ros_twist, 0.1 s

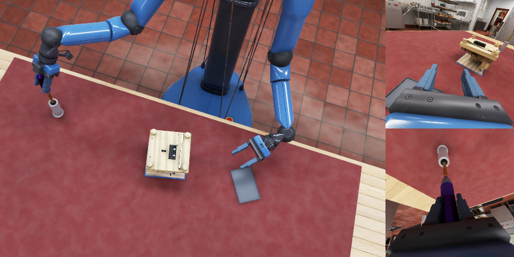R 558 -617 257, 46 -18 -87, 41 91 3, 34. L 547 202 118, 68 -69 -25, -71 -70 0, 60. Base. Camera 1170 51 1660, -41 -4 -91, -29 95 9

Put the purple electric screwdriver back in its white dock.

right_twist: {linear: {x: -0.006, y: 0.001, z: -0.112}, angular: {x: 0.00, y: 0.00, z: 0.00}}
right_gripper: {position: 0.024}
left_twist: {linear: {x: 0.000, y: 0.000, z: 0.000}, angular: {x: 0.00, y: 0.00, z: 0.00}}
left_gripper: {position: 0.060}
cmd_vel: {linear: {x: 0.000, y: 0.000}, angular: {z: 0.00}}
